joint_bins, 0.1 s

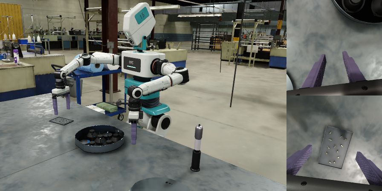R joints 93 25 -111 59 -76 75 93, 596 -221 847, -1 0 -100, 88 47 0, 118. L joints 93 66 -105 78 -86 79 -30, 490 472 858, 1 1 -100, -67 -74 -1, 45. Torso joints 348. Base. Camera 1188 1342 1409, -63 -73 -27, -76 65 3

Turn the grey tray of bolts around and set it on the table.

125 127 128 123 129 127 129 235 128 128 128 128 128 128 128 89 128 128 128 128
